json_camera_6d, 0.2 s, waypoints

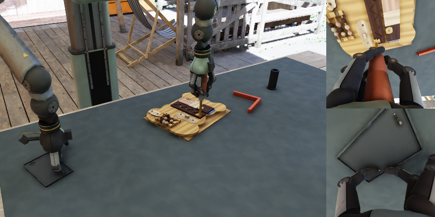R -341 187 959, 0 86 51, -25 -49 83, 14, tips 0 -17 129, 23 103 129, 0 15 130, -23 103 129. L 155 -68 1128, 9 85 52, 85 -34 41, 27, tips 0 15 144, 23 0 146, 0 -30 146, -23 -1 146. Base. Camera 644, 0 -87 -50
{"right": {"position": [-0.341, 0.187, 0.959], "rotation": [-0.968, 0.125, -0.218, -0.251, -0.494, 0.832], "gripper": 0.014, "thumb": [0.000, -0.017, 0.129], "index": [0.023, 0.103, 0.129], "middle": [0.000, 0.015, 0.130], "ring": [-0.023, 0.103, 0.129]}, "left": {"position": [0.155, -0.068, 1.128], "rotation": [-0.524, -0.407, 0.748, 0.847, -0.340, 0.408], "gripper": 0.027, "thumb": [0.000, 0.015, 0.144], "index": [0.023, 0.000, 0.146], "middle": [0.000, -0.030, 0.146], "ring": [-0.023, -0.001, 0.146]}, "base": [0.000, 0.000, 0.000]}

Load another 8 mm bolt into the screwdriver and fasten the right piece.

{"right": {"position": [-0.338, 0.179, 0.953], "rotation": [-0.992, 0.043, -0.117, -0.122, -0.534, 0.837], "gripper": 0.011, "thumb": [0.000, -0.015, 0.128], "index": [0.023, 0.099, 0.132], "middle": [0.000, 0.014, 0.130], "ring": [-0.023, 0.097, 0.134]}, "left": {"position": [0.154, -0.065, 1.130], "rotation": [-0.524, -0.406, 0.749, 0.847, -0.340, 0.409], "gripper": 0.012, "thumb": [0.000, -0.002, 0.136], "index": [0.023, 0.000, 0.146], "middle": [0.000, -0.002, 0.137], "ring": [-0.023, -0.002, 0.146]}, "base": [0.000, 0.000, 0.000]}
